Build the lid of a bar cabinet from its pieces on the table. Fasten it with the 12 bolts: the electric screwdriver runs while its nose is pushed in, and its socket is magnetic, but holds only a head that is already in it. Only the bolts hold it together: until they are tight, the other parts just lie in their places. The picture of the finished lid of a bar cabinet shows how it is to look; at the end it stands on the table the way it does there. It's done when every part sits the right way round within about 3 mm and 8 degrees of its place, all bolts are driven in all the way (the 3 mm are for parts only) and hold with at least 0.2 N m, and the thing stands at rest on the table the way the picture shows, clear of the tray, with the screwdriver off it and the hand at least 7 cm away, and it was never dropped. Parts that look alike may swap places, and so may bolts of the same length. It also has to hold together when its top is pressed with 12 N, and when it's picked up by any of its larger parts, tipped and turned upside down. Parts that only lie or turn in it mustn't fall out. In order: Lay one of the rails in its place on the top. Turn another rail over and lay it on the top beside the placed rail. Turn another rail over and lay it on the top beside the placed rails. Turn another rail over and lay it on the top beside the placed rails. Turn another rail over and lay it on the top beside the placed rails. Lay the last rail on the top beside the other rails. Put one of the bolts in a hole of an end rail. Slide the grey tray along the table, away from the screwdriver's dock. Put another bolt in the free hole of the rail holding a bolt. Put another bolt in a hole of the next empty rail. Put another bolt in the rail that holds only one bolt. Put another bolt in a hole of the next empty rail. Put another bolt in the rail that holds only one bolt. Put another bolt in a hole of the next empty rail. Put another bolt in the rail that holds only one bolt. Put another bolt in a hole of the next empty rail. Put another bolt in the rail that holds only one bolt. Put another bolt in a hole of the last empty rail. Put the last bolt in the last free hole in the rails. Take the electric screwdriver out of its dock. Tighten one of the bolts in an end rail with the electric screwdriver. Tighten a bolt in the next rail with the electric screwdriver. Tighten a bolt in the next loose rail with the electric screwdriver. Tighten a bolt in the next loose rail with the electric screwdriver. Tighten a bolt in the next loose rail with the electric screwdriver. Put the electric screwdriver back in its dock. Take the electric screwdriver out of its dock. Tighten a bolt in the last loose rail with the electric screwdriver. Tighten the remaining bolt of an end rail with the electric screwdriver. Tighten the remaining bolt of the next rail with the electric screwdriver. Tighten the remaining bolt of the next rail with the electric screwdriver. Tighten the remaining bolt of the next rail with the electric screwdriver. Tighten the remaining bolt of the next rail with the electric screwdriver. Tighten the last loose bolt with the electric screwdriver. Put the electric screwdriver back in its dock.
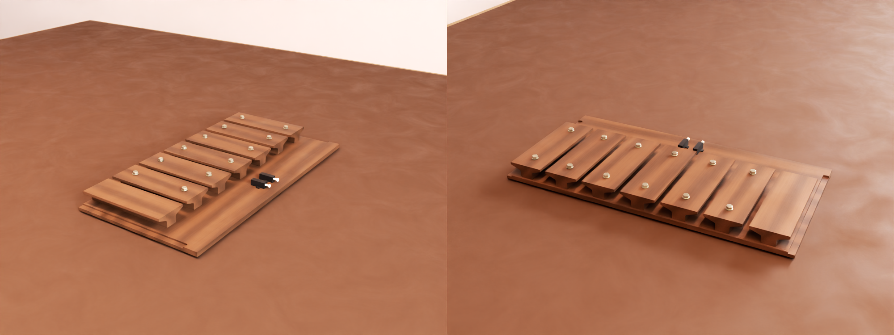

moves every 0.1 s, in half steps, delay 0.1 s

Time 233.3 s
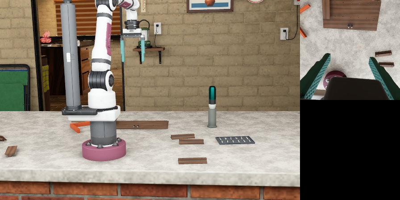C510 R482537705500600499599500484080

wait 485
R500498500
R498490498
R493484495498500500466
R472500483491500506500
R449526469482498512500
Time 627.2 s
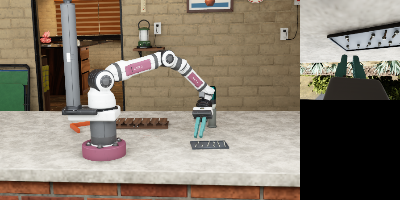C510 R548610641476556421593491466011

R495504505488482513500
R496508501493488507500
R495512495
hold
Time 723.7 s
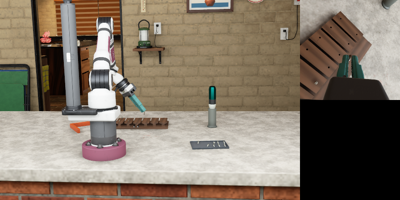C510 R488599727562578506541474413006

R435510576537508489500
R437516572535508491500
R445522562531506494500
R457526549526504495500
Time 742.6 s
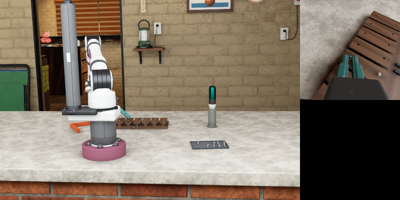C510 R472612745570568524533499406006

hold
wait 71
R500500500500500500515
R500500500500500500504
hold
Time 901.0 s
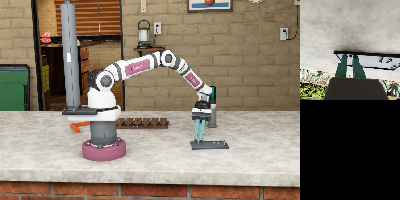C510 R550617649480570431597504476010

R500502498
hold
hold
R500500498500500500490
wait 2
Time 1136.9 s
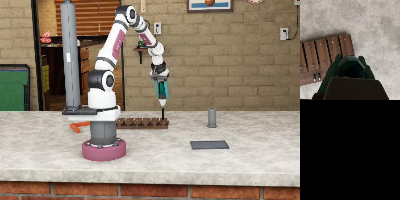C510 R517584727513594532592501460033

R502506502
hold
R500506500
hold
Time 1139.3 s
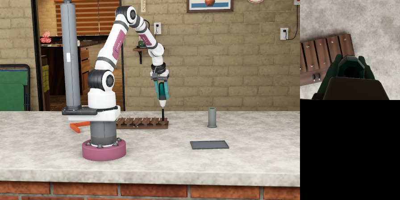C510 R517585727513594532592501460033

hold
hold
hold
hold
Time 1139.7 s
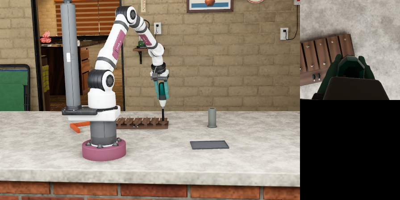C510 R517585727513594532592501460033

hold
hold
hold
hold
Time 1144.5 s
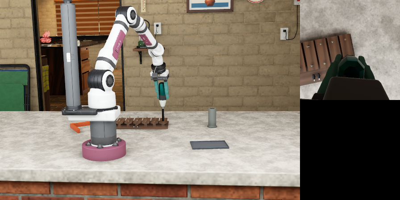C510 R517585727513594531592501460033

hold
hold
hold
hold
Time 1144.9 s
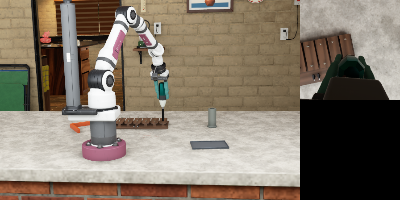C510 R517585727513594531592501460033

hold
hold
hold
hold
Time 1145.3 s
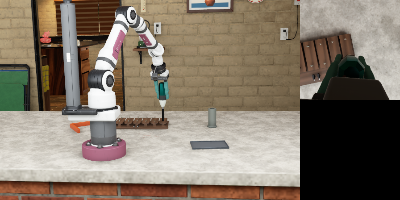C510 R517585727513594531592501460033

hold
hold
hold
R500506500
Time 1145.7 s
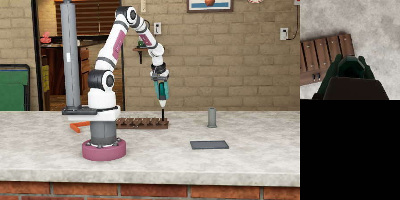C510 R517585727513594531592501460033

R500508500
R498508500502500498500
hold
R498506502500500498500
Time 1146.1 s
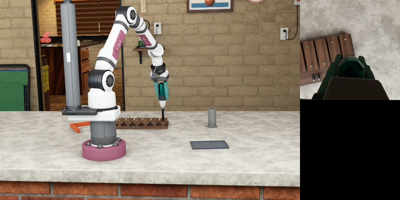C510 R516585727514594531592500460033

R498508502500500498500
R498508500501500496500
R498508500
R498506500
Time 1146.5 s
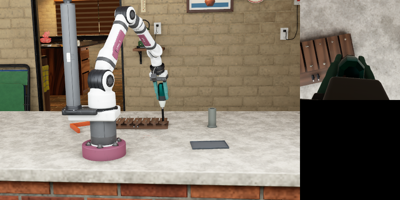C510 R516585728515594531592498460033

R498506500501500496500
R496508501
R496508501500500498500
R498508502500500498500
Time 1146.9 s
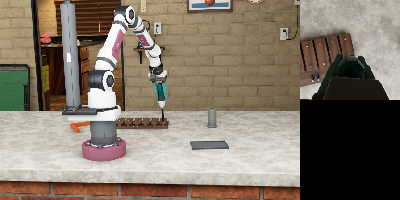C510 R515586728517594531591497460033

R498510502500500498500
hold
R500510500
hold
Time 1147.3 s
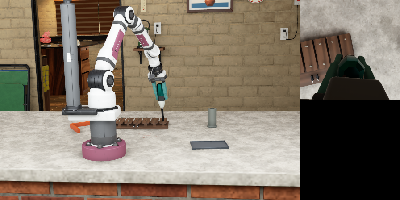C510 R515586728518594530591495460033

hold
R500510500
R500512500
hold
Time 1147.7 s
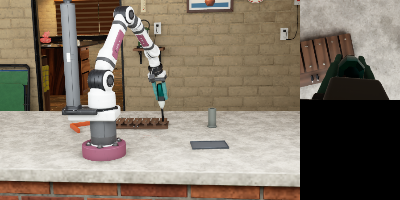C510 R515586728518594530591496460033

R500512500
R500514500
hold
R500514500502502500500
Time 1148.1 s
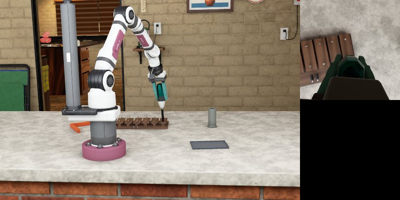C510 R515586728518594530592495460033

hold
hold
hold
hold
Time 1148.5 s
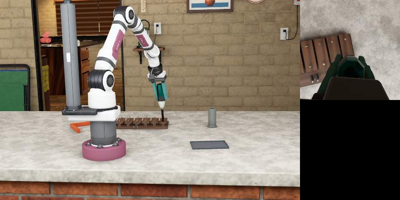C510 R515586728518594530591495460033

hold
hold
hold
hold
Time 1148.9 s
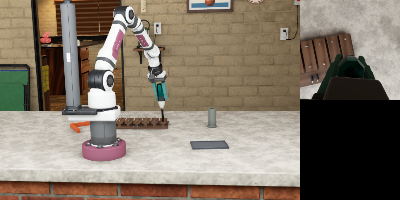C510 R515586728518594530591495460033

hold
hold
hold
hold
hold
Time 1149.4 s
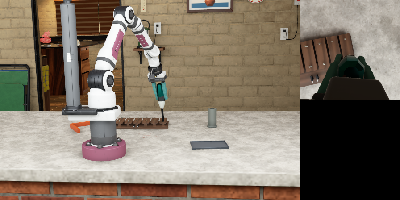C510 R515586728518594530591495460033

hold
hold
hold
hold
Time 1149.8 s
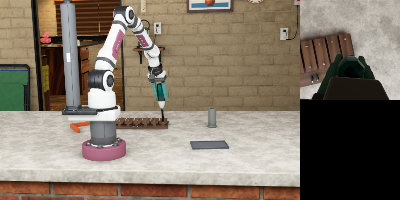C510 R515586728518594530591495460033

hold
hold
hold
hold
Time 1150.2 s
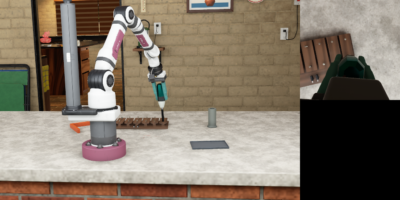C510 R515586728518594530591495460033

hold
hold
hold
hold
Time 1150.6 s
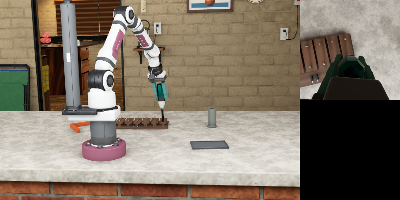C510 R515586728518594530591495460033

hold
hold
hold
hold
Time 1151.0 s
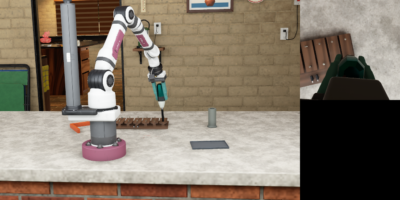C510 R515586728518594530591495460033

hold
hold
hold
hold
hold
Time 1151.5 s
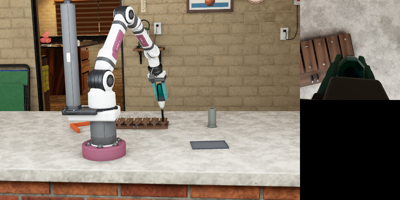C510 R515586728518594530591495460033

hold
hold
hold
hold
hold
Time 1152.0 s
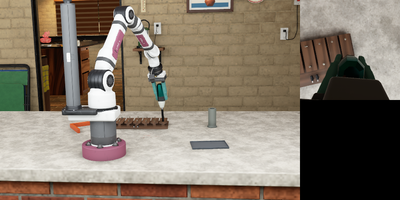C510 R515586728518594530591495460033

hold
hold
hold
hold
hold
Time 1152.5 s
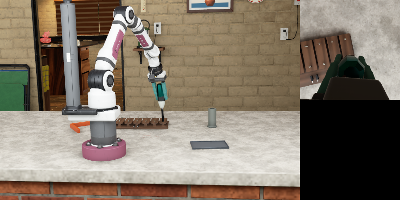C510 R515586728518594530591495460033

hold
hold
hold
hold
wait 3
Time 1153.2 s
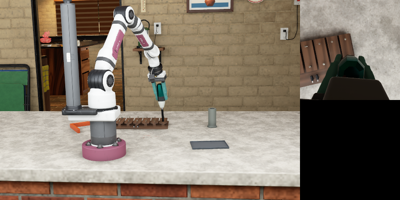C510 R515586728518594530591495460033

hold
hold
hold
hold
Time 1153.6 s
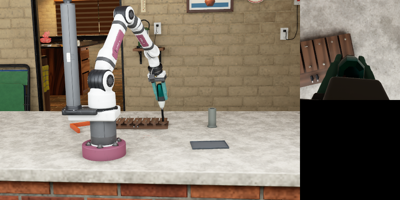C510 R515586728518594530591495460033

hold
hold
hold
hold
hold
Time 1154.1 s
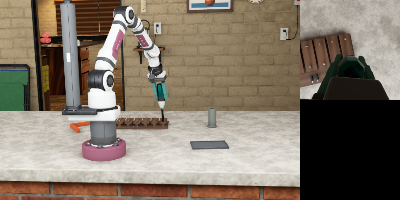C510 R515586728518594530591495460033

hold
hold
hold
hold
